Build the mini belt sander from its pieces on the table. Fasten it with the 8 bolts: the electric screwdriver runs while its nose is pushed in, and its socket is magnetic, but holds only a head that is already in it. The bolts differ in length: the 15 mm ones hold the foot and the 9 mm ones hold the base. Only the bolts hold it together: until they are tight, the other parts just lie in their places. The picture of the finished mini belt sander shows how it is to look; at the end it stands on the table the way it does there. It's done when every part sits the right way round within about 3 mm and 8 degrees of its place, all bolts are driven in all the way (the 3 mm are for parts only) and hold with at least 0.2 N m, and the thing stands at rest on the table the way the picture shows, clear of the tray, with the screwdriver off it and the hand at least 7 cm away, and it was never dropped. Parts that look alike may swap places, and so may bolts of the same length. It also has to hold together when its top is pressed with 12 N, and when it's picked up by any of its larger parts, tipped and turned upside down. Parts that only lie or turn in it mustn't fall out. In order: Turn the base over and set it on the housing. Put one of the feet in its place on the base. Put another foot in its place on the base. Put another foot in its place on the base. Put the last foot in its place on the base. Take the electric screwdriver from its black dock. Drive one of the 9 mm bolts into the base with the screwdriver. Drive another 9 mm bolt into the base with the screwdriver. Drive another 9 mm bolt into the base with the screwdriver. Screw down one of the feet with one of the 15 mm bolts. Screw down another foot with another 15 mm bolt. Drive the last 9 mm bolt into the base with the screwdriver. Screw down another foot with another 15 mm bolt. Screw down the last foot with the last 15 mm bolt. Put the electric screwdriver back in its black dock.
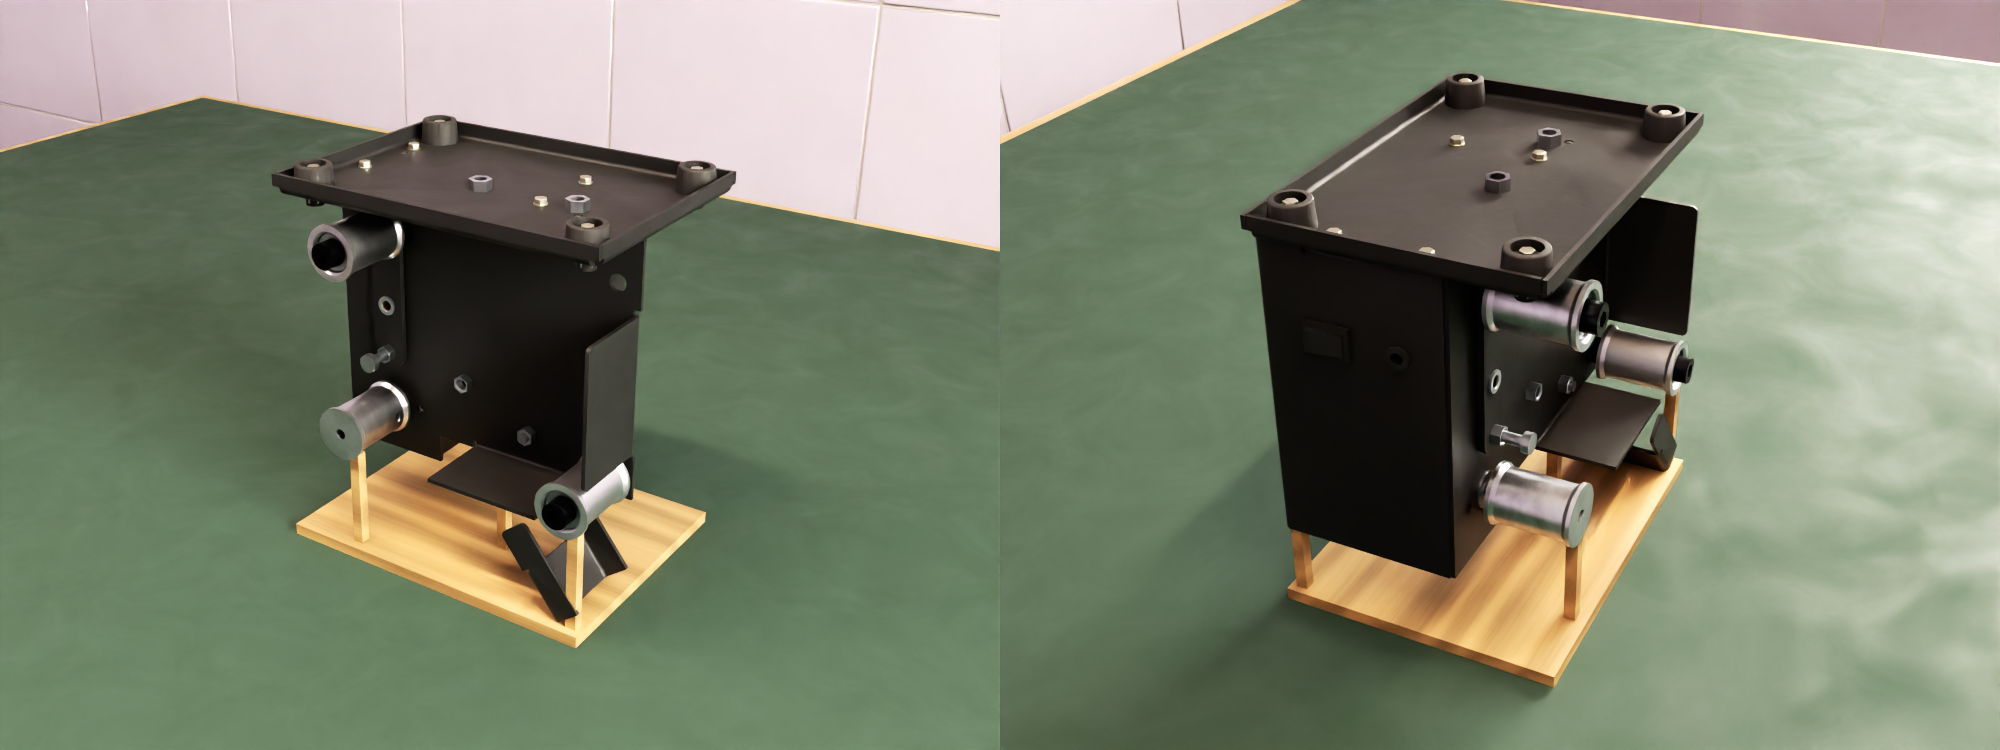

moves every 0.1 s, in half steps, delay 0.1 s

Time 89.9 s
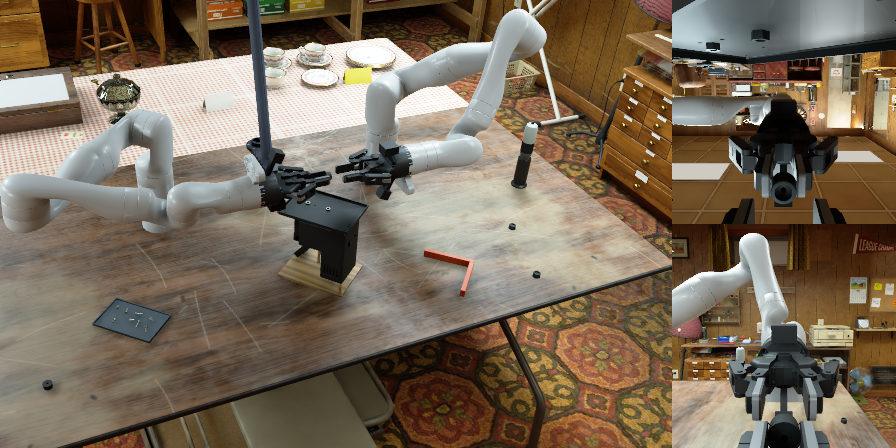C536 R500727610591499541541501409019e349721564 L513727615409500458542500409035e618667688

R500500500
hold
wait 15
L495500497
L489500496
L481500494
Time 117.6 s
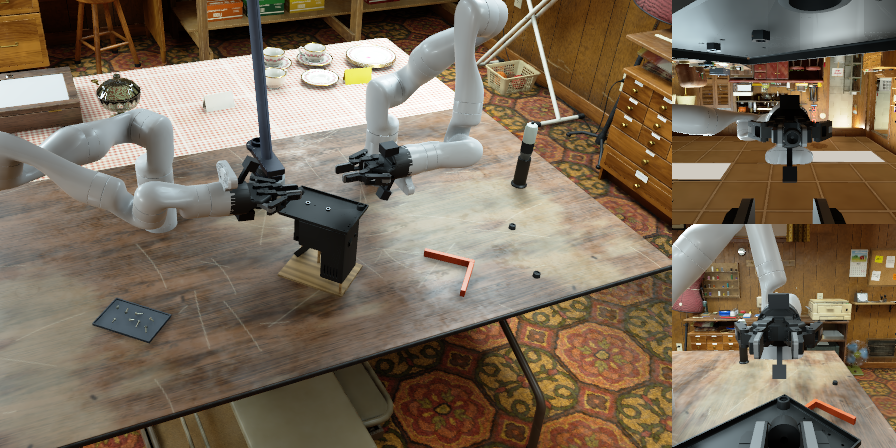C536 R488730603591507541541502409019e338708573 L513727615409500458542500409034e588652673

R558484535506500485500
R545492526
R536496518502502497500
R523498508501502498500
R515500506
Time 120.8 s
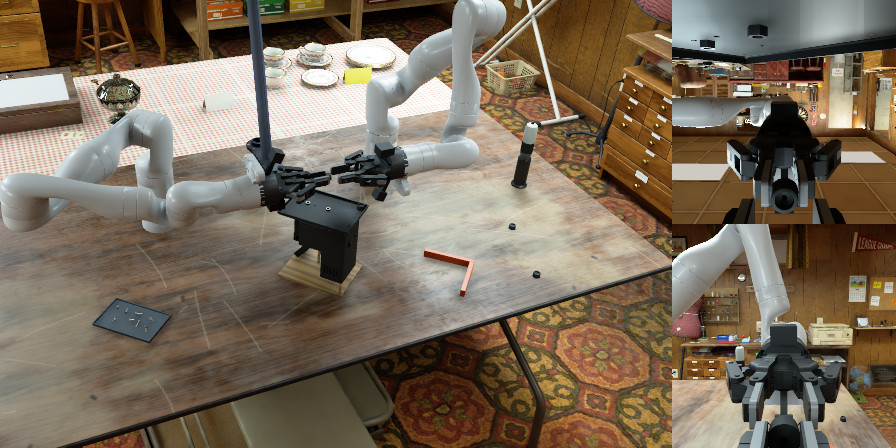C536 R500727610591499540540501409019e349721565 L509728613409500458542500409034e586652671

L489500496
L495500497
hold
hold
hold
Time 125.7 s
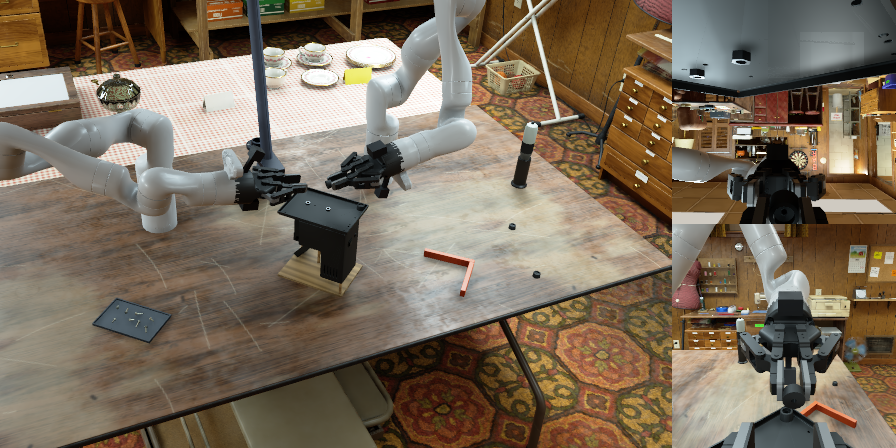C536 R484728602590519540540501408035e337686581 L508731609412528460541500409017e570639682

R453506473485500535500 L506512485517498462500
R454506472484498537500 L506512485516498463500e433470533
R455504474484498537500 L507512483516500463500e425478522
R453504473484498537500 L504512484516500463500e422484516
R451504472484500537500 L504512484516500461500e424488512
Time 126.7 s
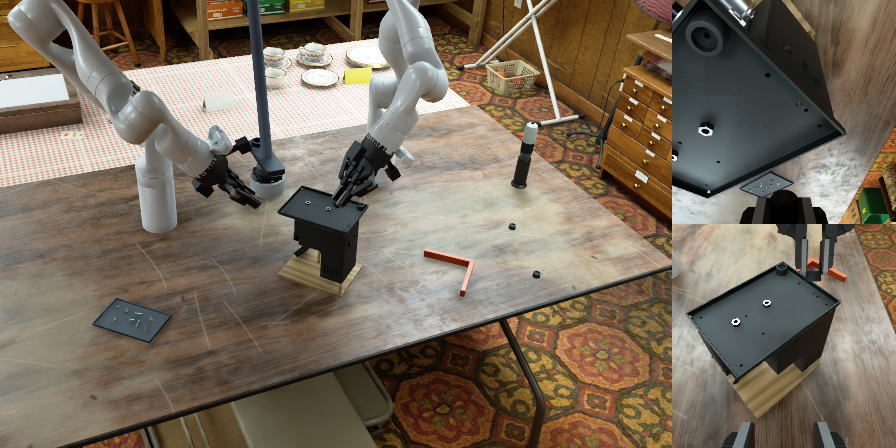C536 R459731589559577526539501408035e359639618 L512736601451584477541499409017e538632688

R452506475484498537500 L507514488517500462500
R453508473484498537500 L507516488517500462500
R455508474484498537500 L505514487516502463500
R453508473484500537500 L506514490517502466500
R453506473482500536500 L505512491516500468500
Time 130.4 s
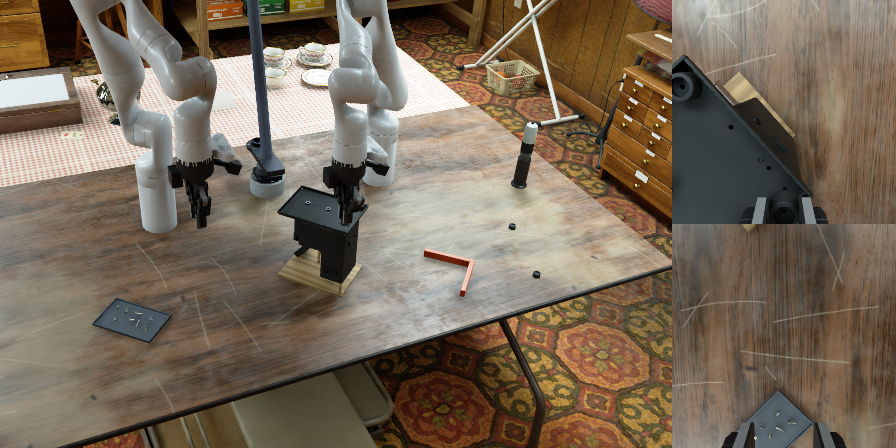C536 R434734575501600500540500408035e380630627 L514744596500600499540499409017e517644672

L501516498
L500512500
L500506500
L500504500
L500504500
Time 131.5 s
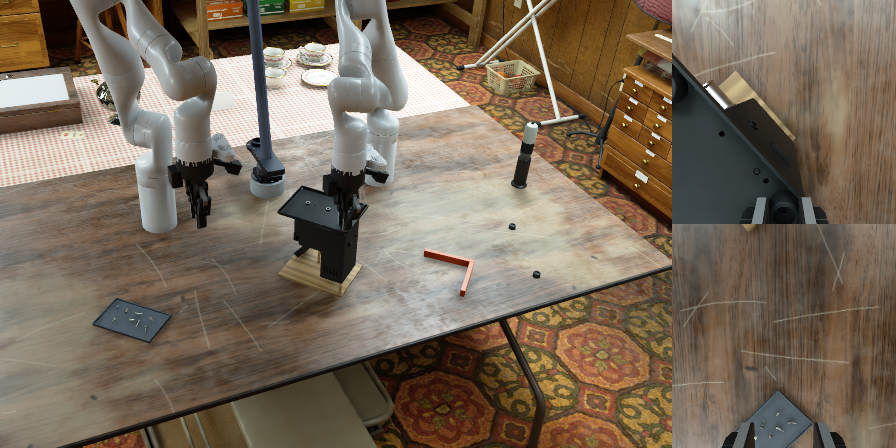C536 R434734575501600500540500408035e380630627 L514748596500600499540499409033e517644671

hold
hold
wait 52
L500496500
L502490501
L506484501
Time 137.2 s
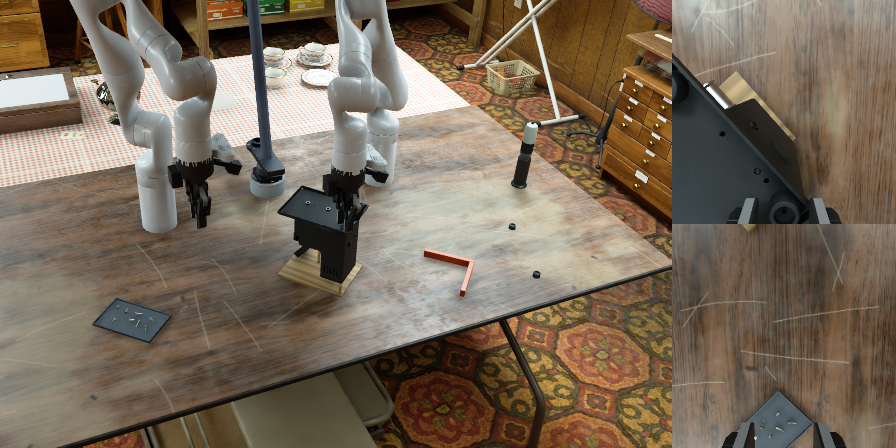C536 R434734575501600500540500408035e380630627 L515747596500600499540499409030e517644671

L515480502
L530480503
L546480508
L564486513500498500500
L576496516500498500504
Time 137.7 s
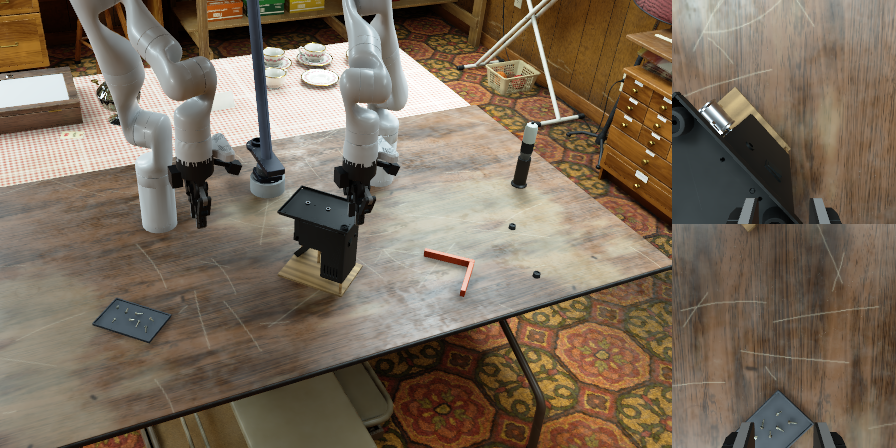C536 R434734575501600500540500408035e380630627 L524742597500600499541499409030e522641674

L592510516e532490504
L599520517
L600530518
L599536517
L599538517500498500500
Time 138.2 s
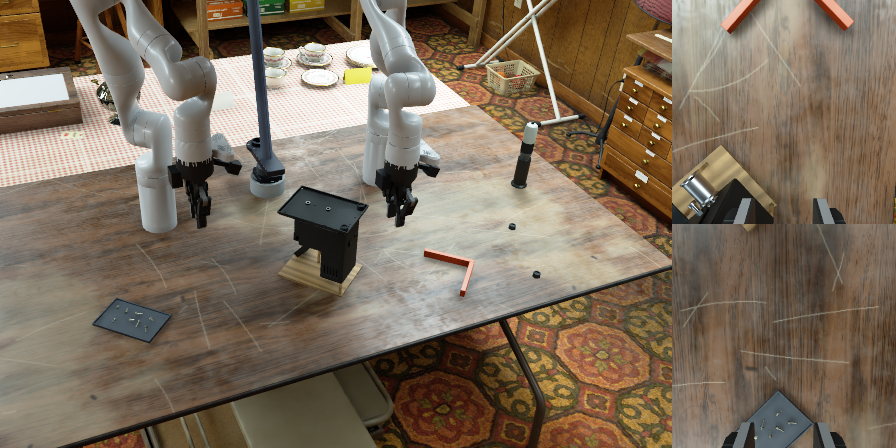C536 R434734575501600500540500408035e380630627 L548748602500600499541499409034e532639674

L600538518
L599542520e537508484
L598544519
L598544519
L597542516
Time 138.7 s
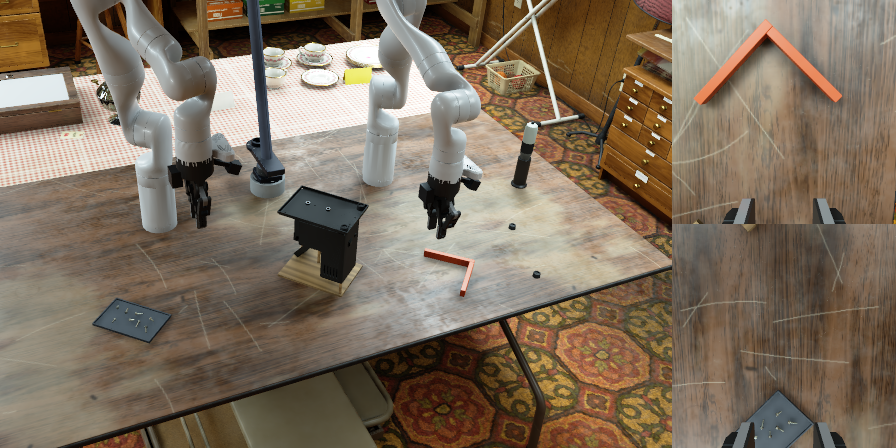C536 R434734575501600500540500408035e380630627 L574759606500600499542499409034e543642669

L596544518500498500500
L599544520e551522476
L601540521
L599538520
L600540518
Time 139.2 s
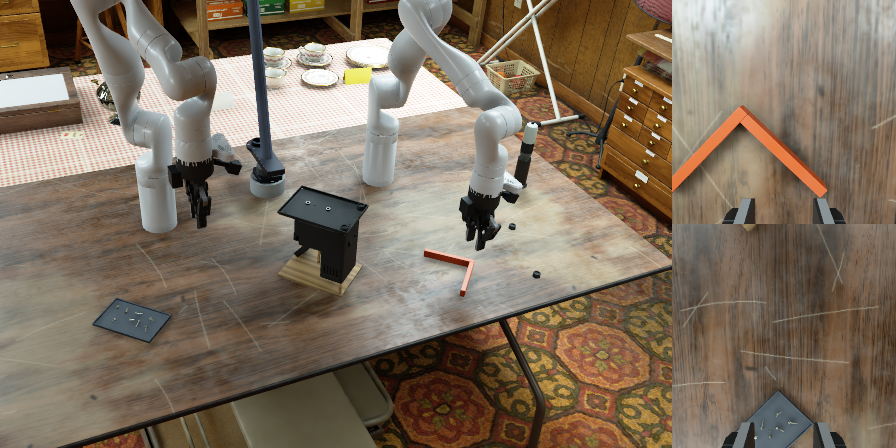C536 R434734575501600500540500408035e380630627 L600770611500600500543500410034e558647663

L599542517
L599542520500498500500e562536480
L599538517
L591538515
L581534512
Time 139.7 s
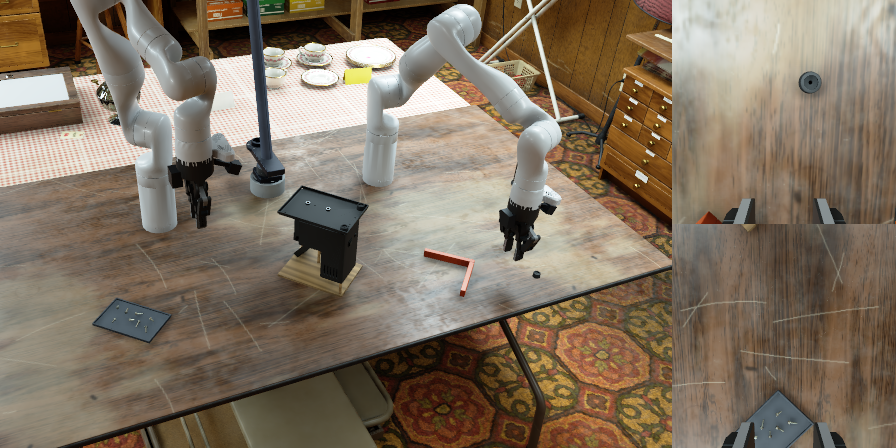C536 R434734575501600500540500408035e380630627 L625780616500600500544500410034e575657659

L566528510
L551520508
L532514504
L521508503
L510504503
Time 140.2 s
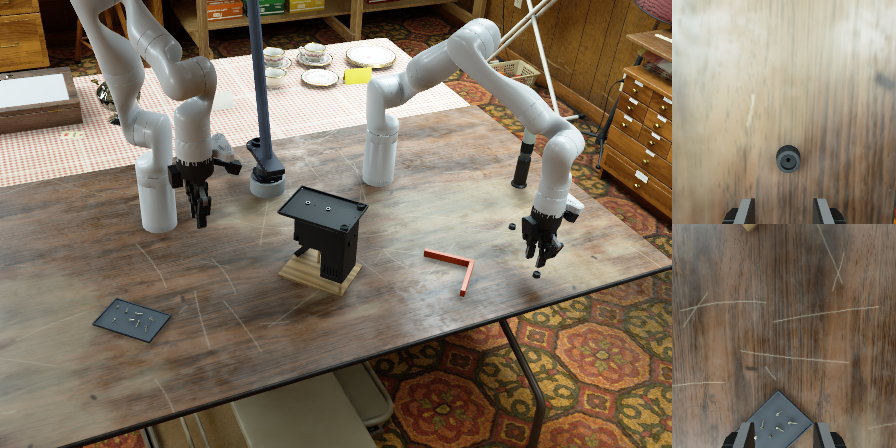C536 R434734575501600500540500408035e380630627 L637785618500600500543500410034e584663658

hold
hold
L500500500
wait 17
L502506501
L506512501
L510524503
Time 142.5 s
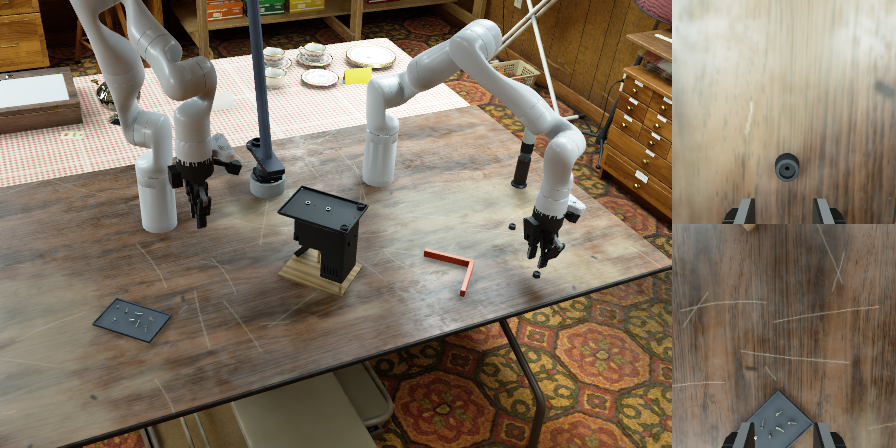C536 R434734575501600500540500408035e380630627 L638786618500600499544499410034e585663658

L512528502
L511532501e509520489
L509528500
L504520500
L502516501
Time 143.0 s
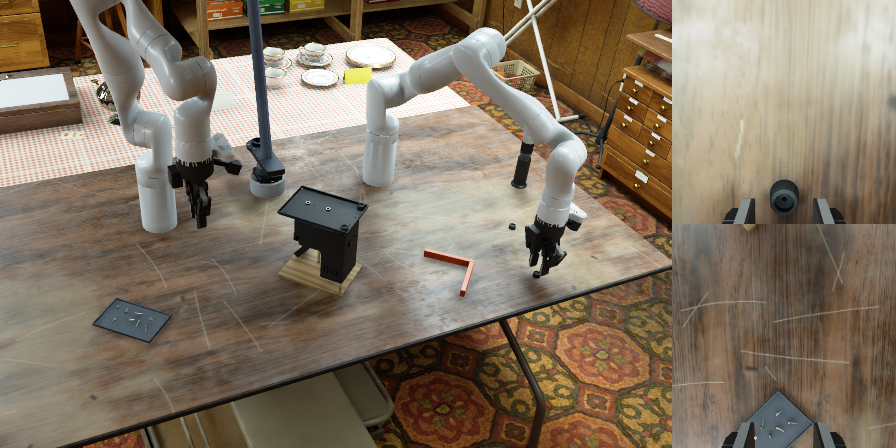C536 R434734575501600500540500408035e380630627 L640793618500600500544500410034e587668655

hold
L501506503
L500502500
hold
hold
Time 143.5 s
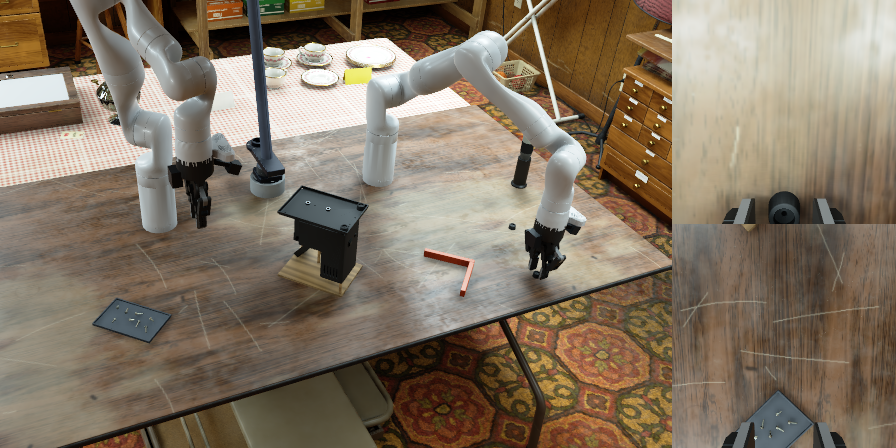C536 R434734575501600500540500408035e380630627 L641795619500600499544499410034e588668655

hold
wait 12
L500500500500500500466
hold
hold
hold
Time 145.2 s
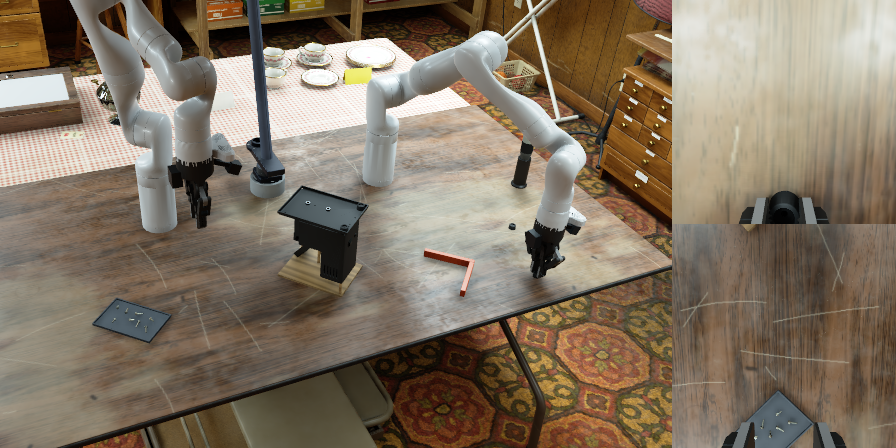C536 R434734575501600500540500408035e380630627 L641795619500600499544499410017e588668655

hold
L500496500
L500492500
L496484500
L487476502
L474470501
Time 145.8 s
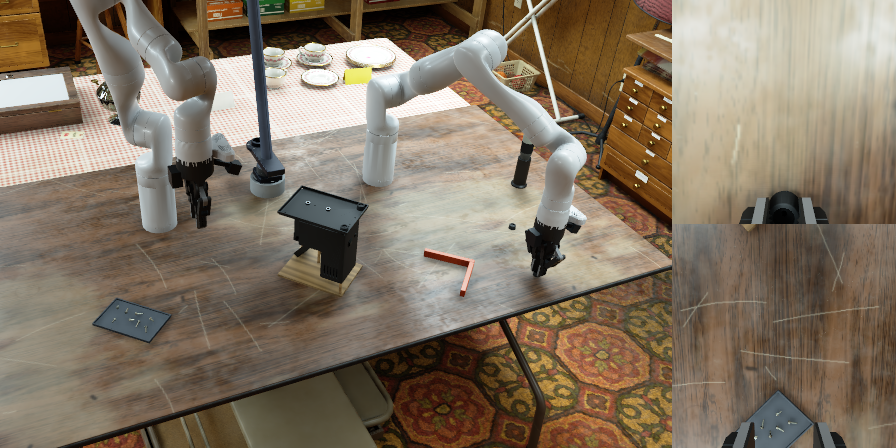C536 R434734575501600500540500408035e380630627 L640793619500600499544499410017e587666656

L460466502
L442460504
L430454511
L414452513e431444525
L401454513
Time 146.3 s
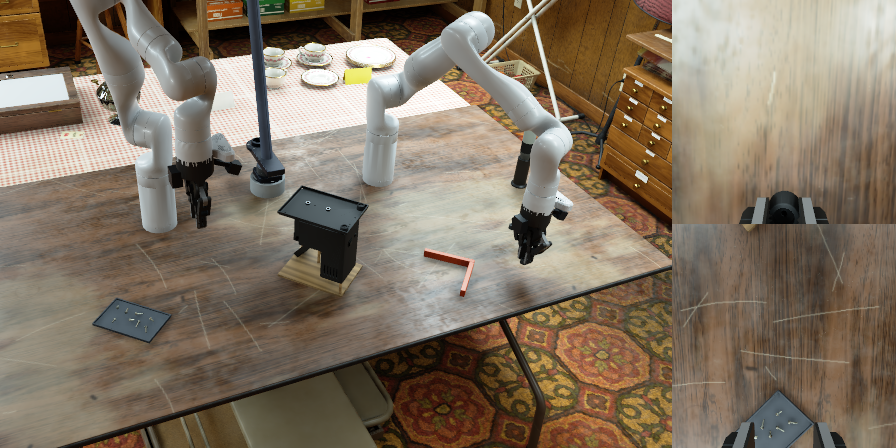C536 R434734575501600500540500408035e380630627 L626783620500600499544499410017e574654661

L397452508
L398452509
L396452510
L393456510502502501500e428458542
L397456511
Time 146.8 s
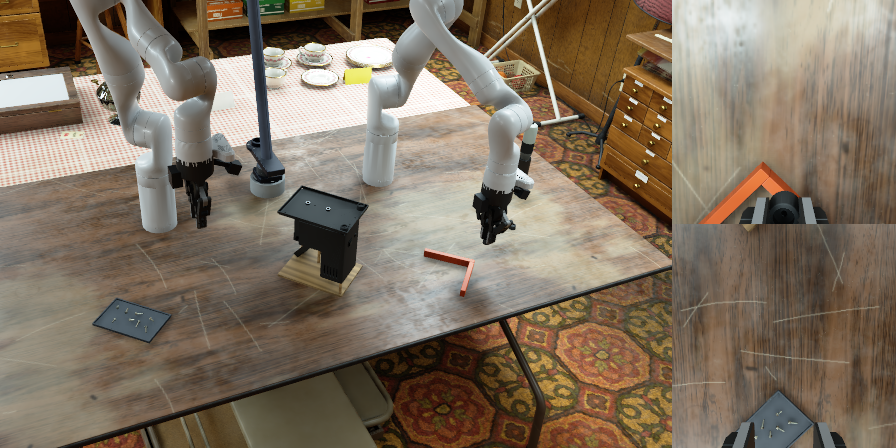C536 R434734575501600500540500408035e380630627 L599770623500600499544499410017e555641671

L402456511
L401454508
L397456508500502500500
L396454510
L395454511e455476555
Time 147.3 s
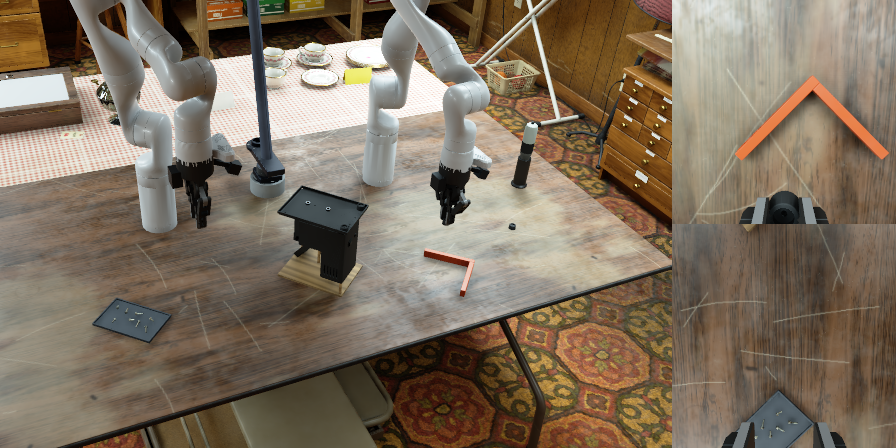C536 R434734575501600500540500408035e380630627 L573759625500600499542499409017e542633685

L396454510
L398456509
L398454509
L396456510
L395460511502502501500
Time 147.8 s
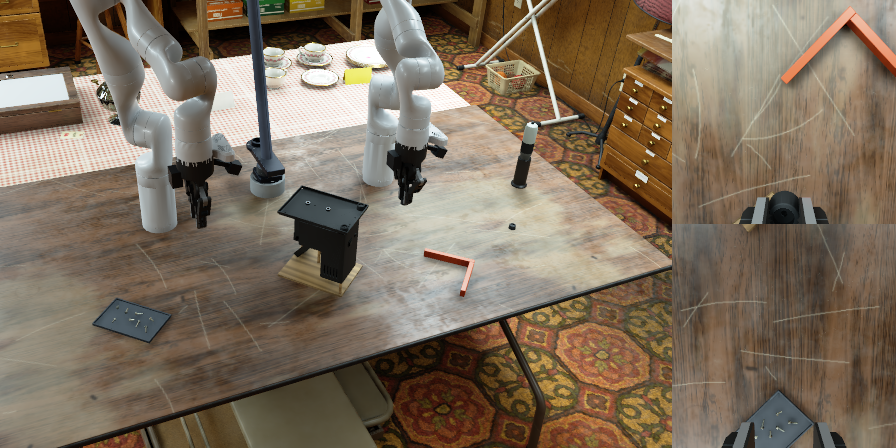C536 R434734575501600500540500408035e380630627 L546747628500600499542499409017e534629698

L396466512
L395468511
L394472513
L390482511500502500500e471502511
L393494510
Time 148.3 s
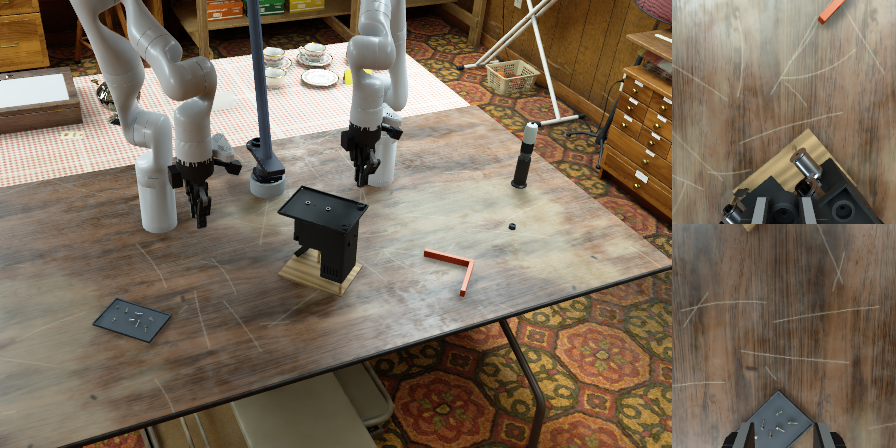C536 R434734575501600500540500408035e380630627 L519738631500600499542499409017e529628703

L399502507
L410506509
L423510509
L439514509
L459510504
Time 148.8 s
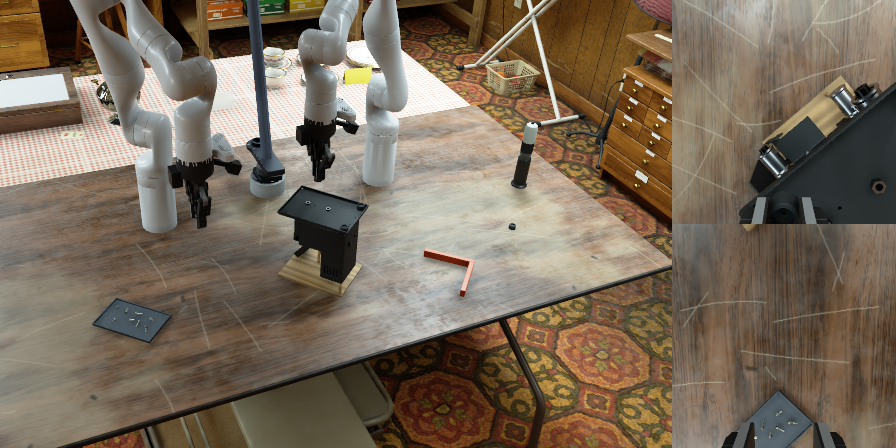C536 R434734575501600500540500408035e380630627 L495739633501600499541499409017e521630701

L473508503
L488504500
hold
hold
hold
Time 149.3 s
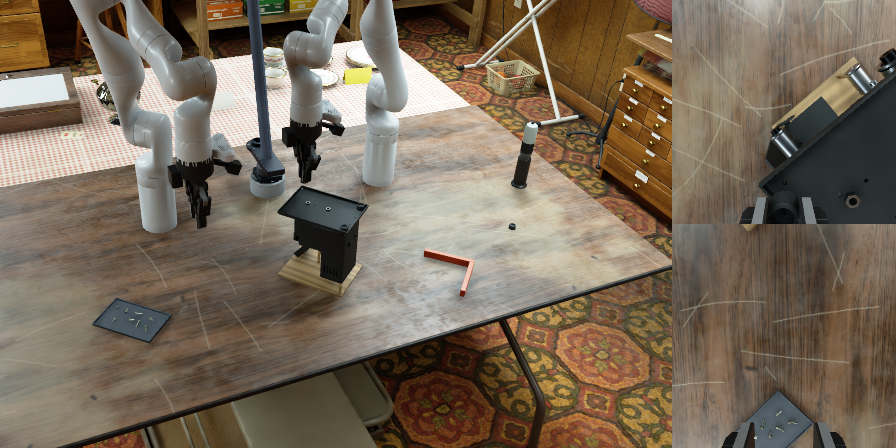C536 R434734575501600500540500408035e380630627 L490740634500600499541499409017e519630700

L500500500
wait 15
L500502500
L500504500
L500510500
L499518497
L501524498
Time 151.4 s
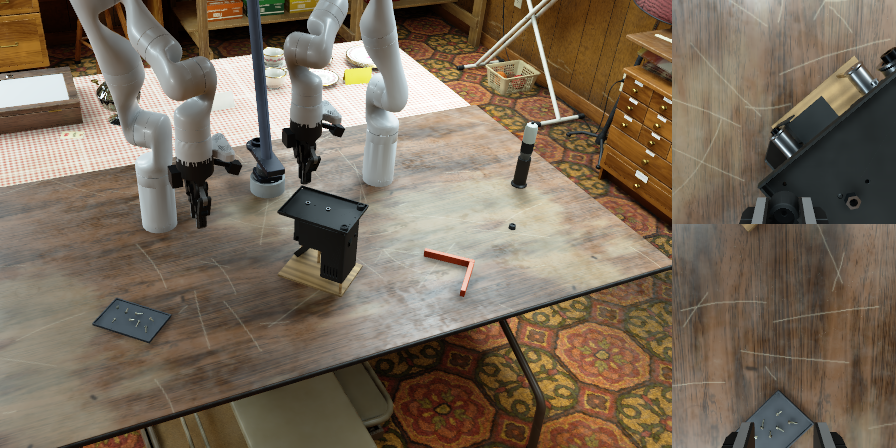C536 R434734575501600500540500408035e380630627 L490742634500600499541499409017e519631699

L500524500
L500518500
L500514500
L502512501
hold
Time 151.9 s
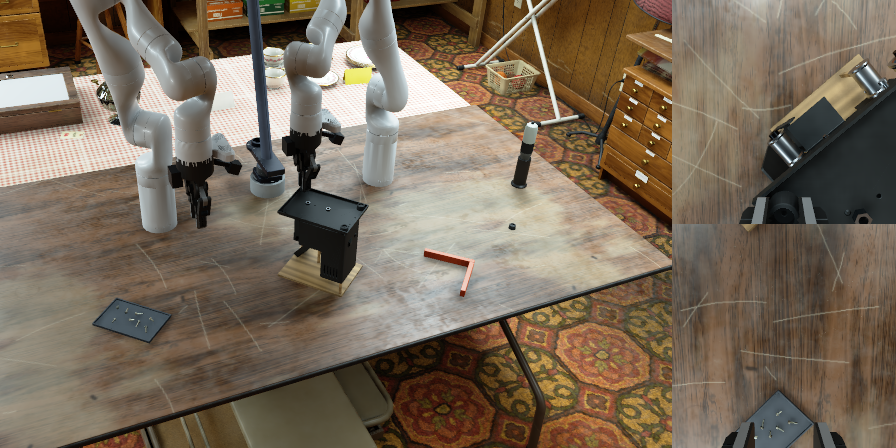C536 R434734575501600500540500408035e380630627 L490747634500600499541499409017e518631698

L502504501
L500500500
hold
hold
L500500500500502500514
L500500500500502500513
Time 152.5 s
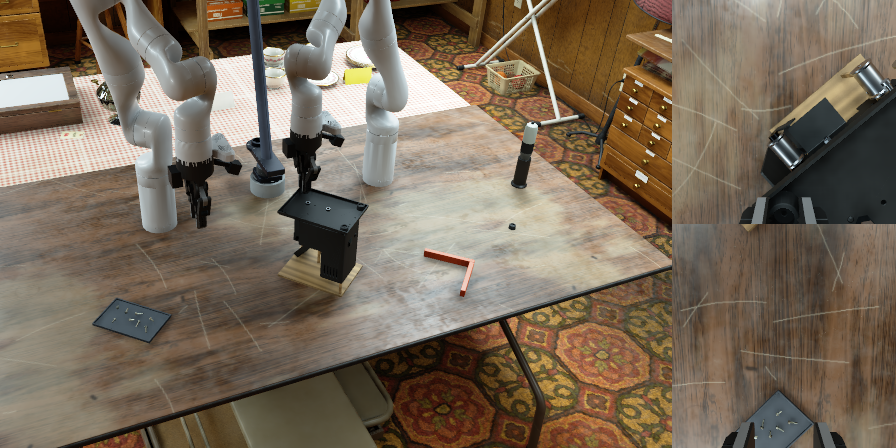C536 R434734575501600500540500408035e380630627 L490748634500600499541499409017e518631698

hold
hold
hold
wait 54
L500498500
L499494502
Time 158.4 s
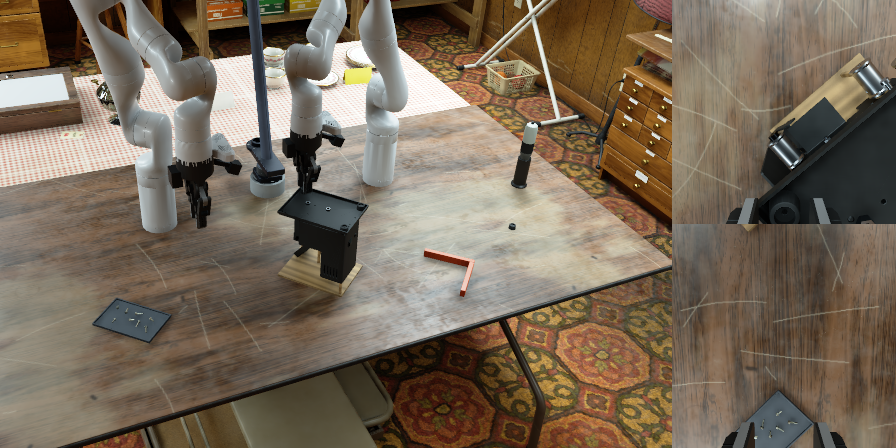C536 R434734575501600500540500408035e380630627 L490748634500600499540499409030e518631698

L502488501
L506484501
L519480504
L534478508500498500500
L550480513
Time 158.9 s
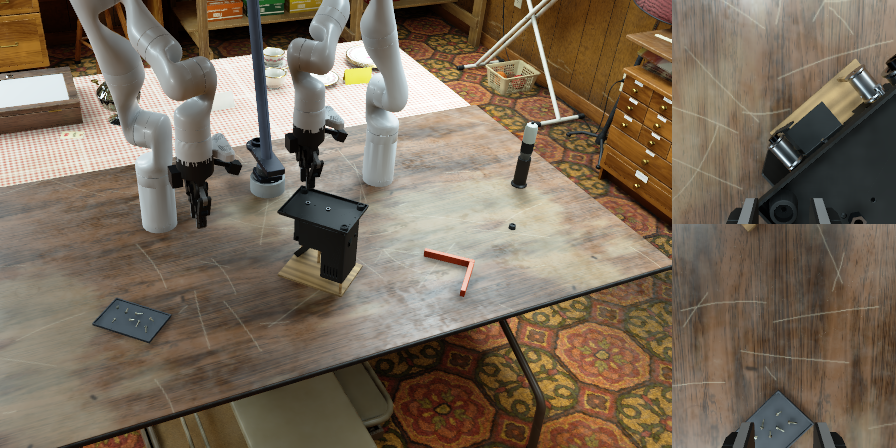C536 R434734575501600500540500408035e380630627 L494743635500600499541499409030e521630700

L565484516500500500504
L579494519500500500500e534486533
L590504524
L595514527
L598520526
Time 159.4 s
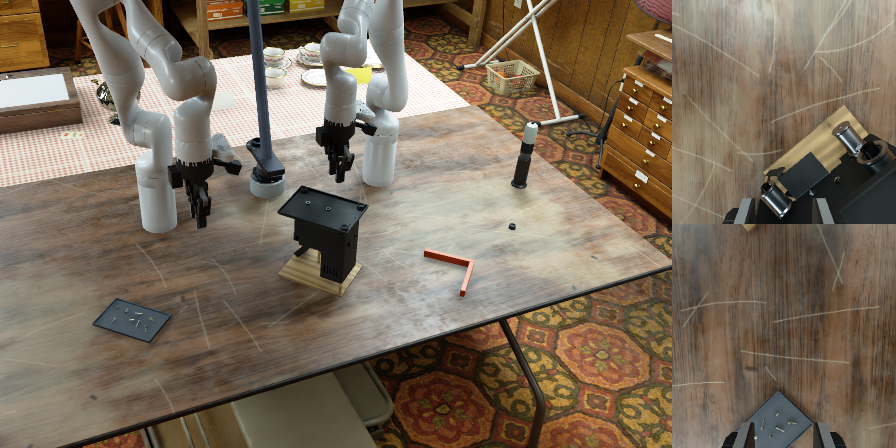C536 R434734575501600500540500408035e380630627 L515743640500600499541499409034e531626708

L598526526500498500500
L598532526
L601534525
L602536526
L602536526
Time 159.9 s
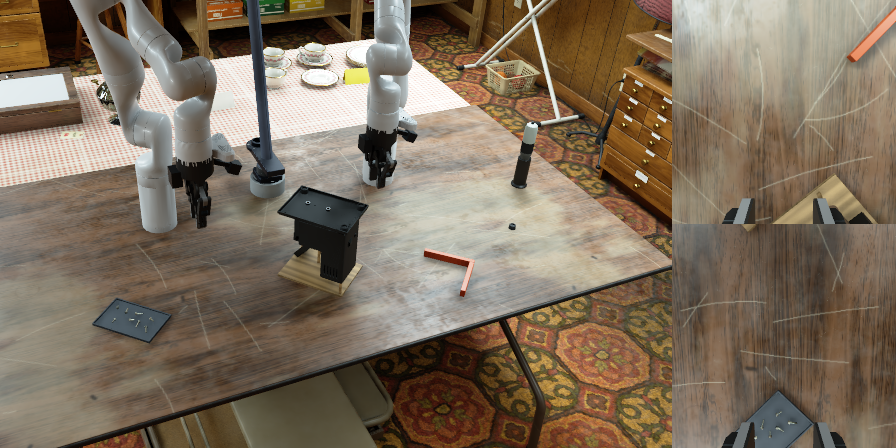C536 R434734575501600500540500408035e380630627 L541751647499600499542499409034e537625711

L599538529
L602538528
L602538526499498497500e508506470
L603536524
L601536525
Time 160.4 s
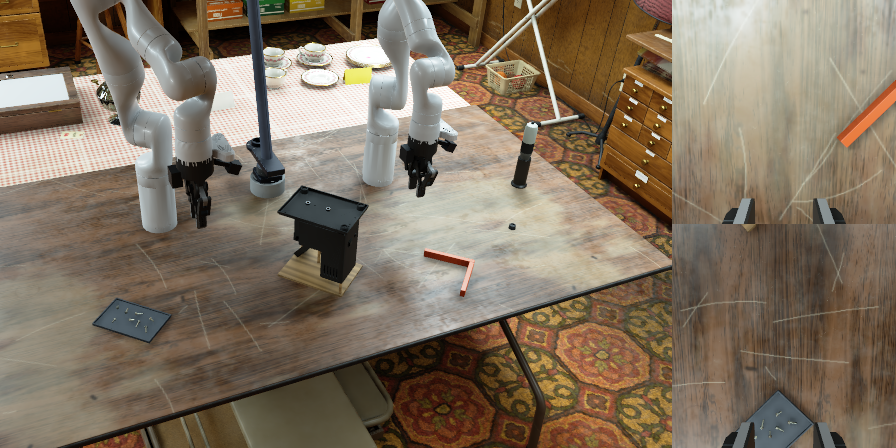C536 R434734575501600500540500408035e380630627 L567761654500600499542499409034e541626705

L602536523500498500500
L599536524
L599536524
L598536526
L600538527
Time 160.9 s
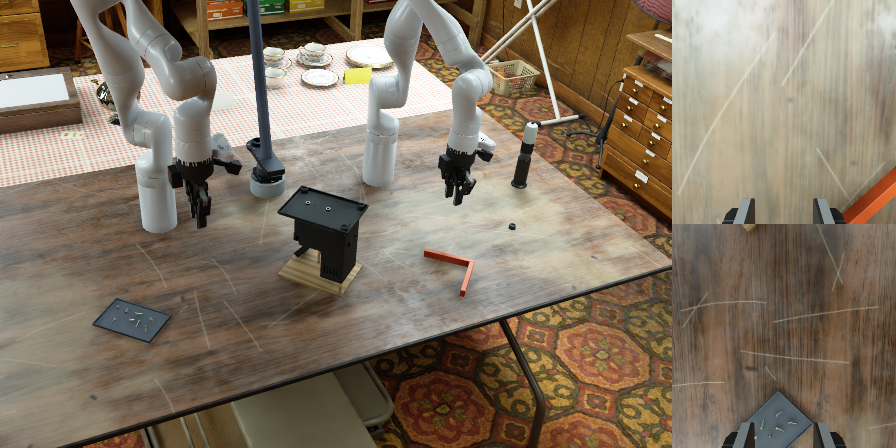C536 R434734575501600500540500408035e380630627 L593771660499600499543499410034e552631692

L597538528e564526456
L598536526
L599534524
L594534521498498499500
L584532522
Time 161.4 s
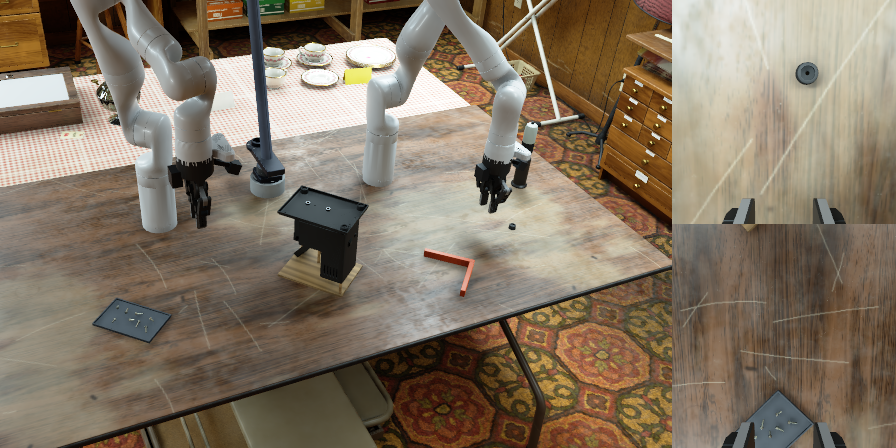C536 R434734575501600500540500408035e380630627 L618780667499600499543499410034e572638683

L571526520
L557520517
L542514510
L530510508e518514492
L516504504
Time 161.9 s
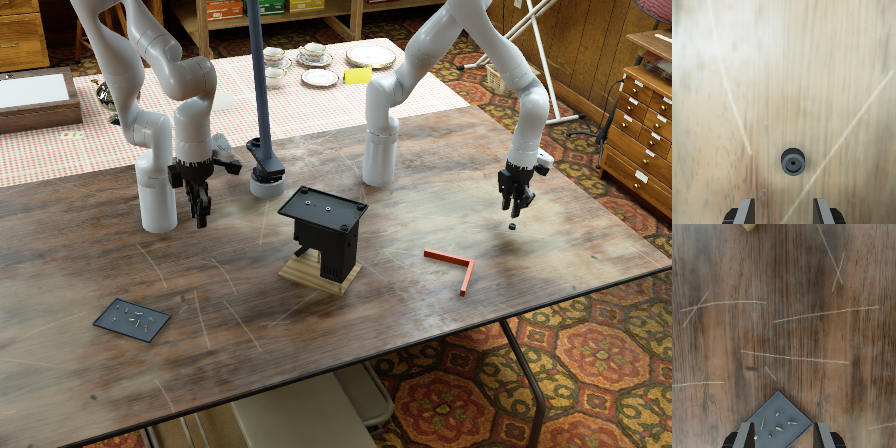C536 R434734575501600500540500408035e380630627 L632785671500600499544499410034e583644682

hold
hold
hold
hold
hold
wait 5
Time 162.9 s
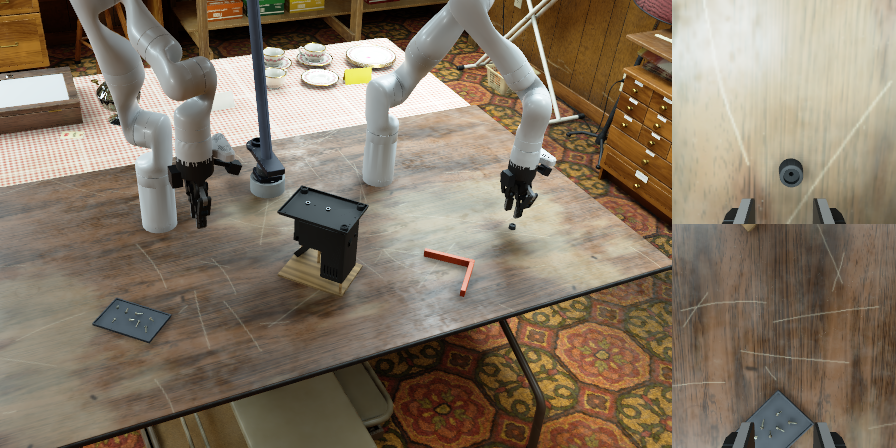C536 R434734575501600500540500408035e380630627 L633785671500600499544499410034e583644681

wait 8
L501504498
L502510497
L505518499
L509526500
L509530500
L505530499
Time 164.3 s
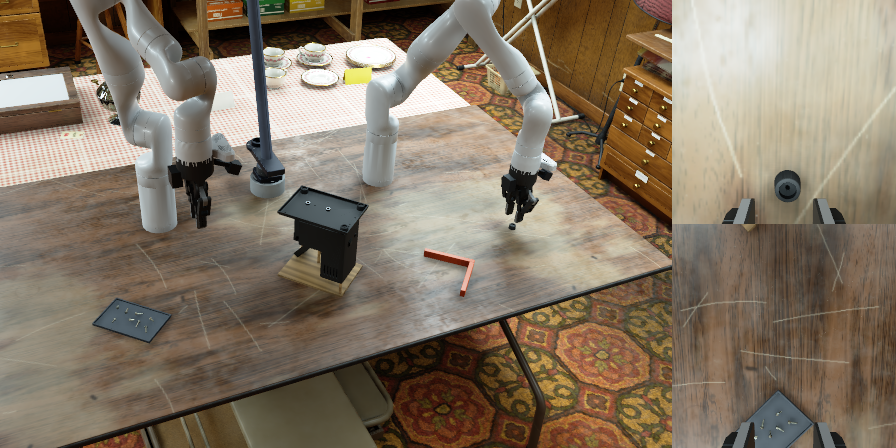C536 R434734575501600500540500408035e380630627 L634790671500600499544499410034e587647679

L504524498
L500520500
L498512499
L500508500
hold
